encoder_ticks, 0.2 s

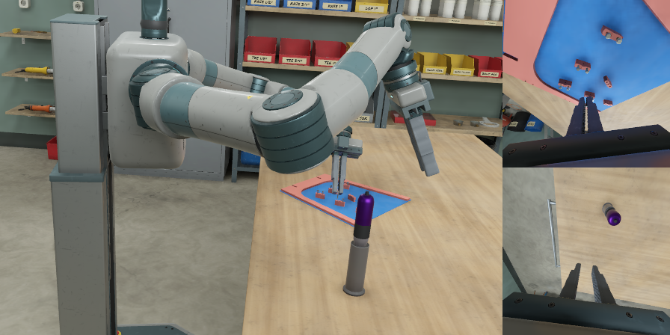R joints 101 67 -76 117 -99 99 -122, 585 -419 312, 40 -14 -90, 19 98 -6, 27. L joints 67 44 -76 94 -72 68 -54, 594 131 45, -14 -62 -77, 99 -11 -10, 6. Torso joints 633. Base. Camera 103 -1354 632, 14 93 -33, 99 -13 6
3194,2806,1179,3384,919,3179,660,27,2808,2554,1183,3113,1224,2818,1432,6,633,0,0,2048

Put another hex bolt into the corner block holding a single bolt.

3194,2806,1179,3384,919,3180,660,27,2802,2550,1181,3109,1220,2813,1429,0,633,0,0,2048
